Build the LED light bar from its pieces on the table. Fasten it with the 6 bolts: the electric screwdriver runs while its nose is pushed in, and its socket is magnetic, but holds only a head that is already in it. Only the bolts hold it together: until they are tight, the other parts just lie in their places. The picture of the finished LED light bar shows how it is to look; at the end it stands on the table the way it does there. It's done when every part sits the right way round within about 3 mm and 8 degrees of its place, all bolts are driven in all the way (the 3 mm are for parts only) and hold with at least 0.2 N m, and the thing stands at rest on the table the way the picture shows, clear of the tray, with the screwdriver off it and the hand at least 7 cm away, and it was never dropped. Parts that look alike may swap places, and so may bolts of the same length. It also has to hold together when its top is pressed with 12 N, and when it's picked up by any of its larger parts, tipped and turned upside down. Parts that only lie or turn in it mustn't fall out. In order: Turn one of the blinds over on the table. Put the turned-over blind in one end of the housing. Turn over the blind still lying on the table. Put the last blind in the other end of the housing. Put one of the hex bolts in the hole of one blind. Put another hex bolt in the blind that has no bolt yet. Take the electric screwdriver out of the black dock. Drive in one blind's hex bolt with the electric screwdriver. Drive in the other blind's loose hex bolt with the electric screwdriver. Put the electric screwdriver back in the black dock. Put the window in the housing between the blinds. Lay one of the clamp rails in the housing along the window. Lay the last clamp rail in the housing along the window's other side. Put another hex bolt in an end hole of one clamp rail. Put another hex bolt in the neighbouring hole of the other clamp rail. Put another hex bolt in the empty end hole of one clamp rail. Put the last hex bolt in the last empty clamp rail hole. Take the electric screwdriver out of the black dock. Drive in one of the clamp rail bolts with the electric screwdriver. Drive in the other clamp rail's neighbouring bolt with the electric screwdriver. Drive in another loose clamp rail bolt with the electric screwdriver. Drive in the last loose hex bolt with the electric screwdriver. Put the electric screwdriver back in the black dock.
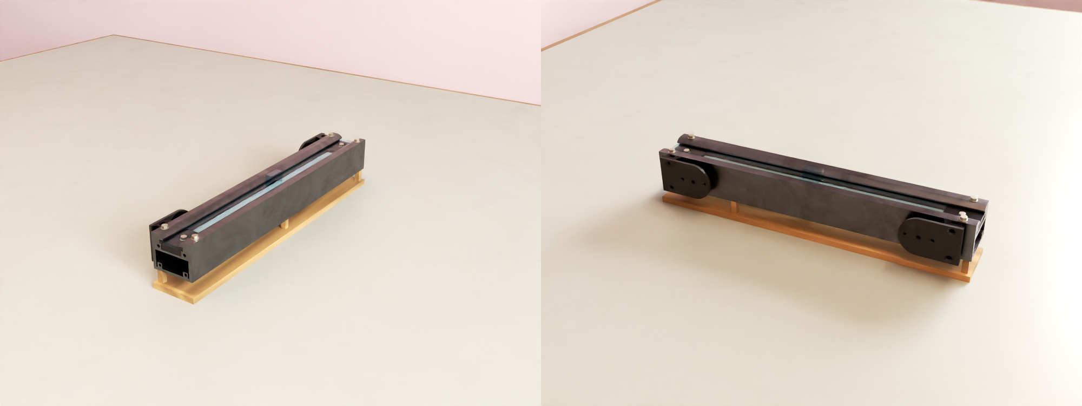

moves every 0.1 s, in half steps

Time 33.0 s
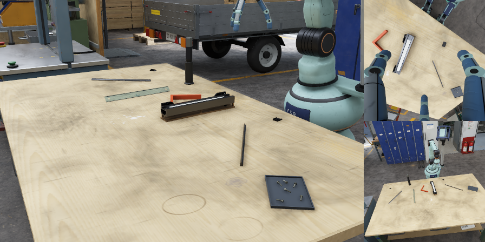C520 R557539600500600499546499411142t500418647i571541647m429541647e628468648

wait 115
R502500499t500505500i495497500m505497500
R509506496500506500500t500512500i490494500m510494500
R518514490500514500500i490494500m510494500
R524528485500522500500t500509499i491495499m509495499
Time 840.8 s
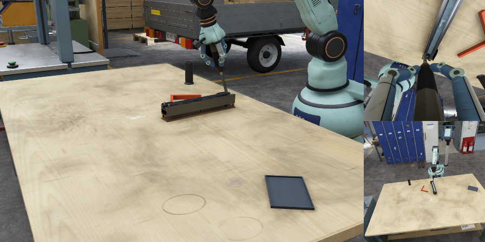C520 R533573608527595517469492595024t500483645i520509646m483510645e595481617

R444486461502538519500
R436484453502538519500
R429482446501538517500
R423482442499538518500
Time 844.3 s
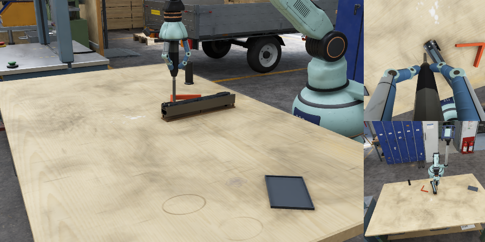C520 R493570580501600499554500584024t500483645i520509646m483510645e574500608

R490502502
R482502503m532483476
R480502504
R485506505
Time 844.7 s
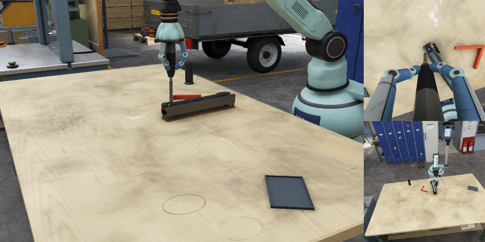C520 R490571581501600499554500584024t500483645i520509646m483510645e572503608

R488506503
hold
R500502500
R500502500
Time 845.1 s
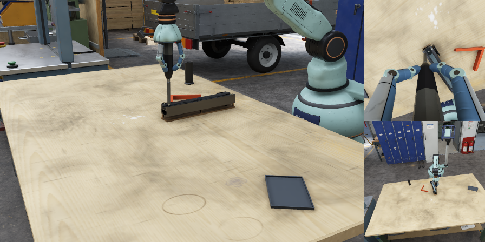C520 R488572581501600499554500584024t500483645i520509646m483510645e570505608

R500502500
R500502500
R501502502
R502504499
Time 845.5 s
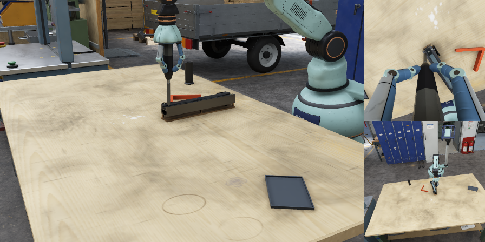C520 R488573581501600499554500584024t500483645i520509646m483510645e570505608

R502506499
R500508500
R500508500
R500508500
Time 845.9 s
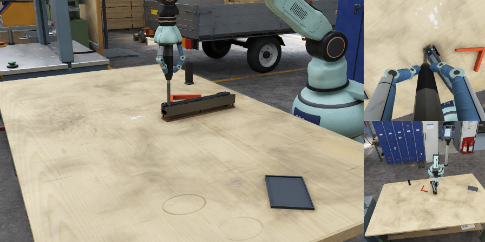C520 R488573581500600499554501584024t500483645i520509646m483511645e570504608

R500510500
hold
R498508501
R498512501
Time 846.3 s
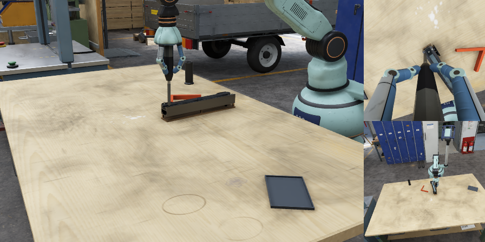C520 R488574581501600499554500584024t500483645i520509646m483511645e570505608

R497512499
hold
hold
R500510500
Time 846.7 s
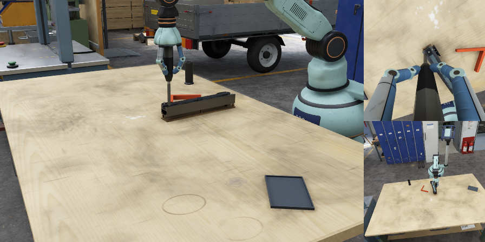C520 R488574581501600499554500584023t500483645i520509646m483511645e570505608

hold
Ri463481472
hold
hold
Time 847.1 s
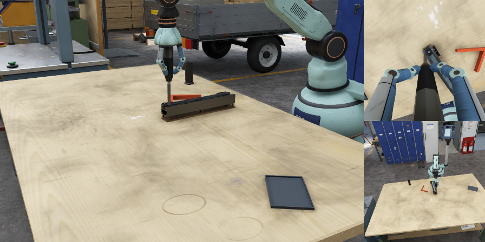C520 R488575581501600499554500584023t500483645i520509646m483511645e570505608

Rm533483476
hold
hold
hold
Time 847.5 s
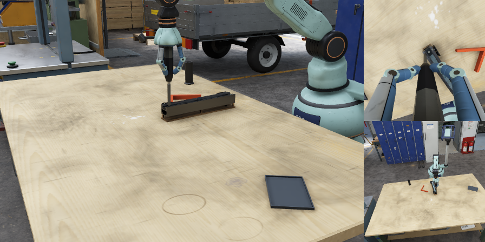C520 R488575581501600499554500584023t500483645i520509646m483511645e570505608

hold
hold
hold
hold
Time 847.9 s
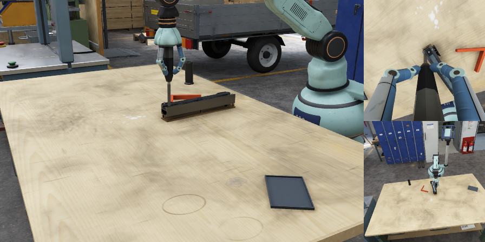C520 R488575581501600499554500584023t500483645i520509646m483511645e570505608

hold
R500510500
R498518501
R498526501
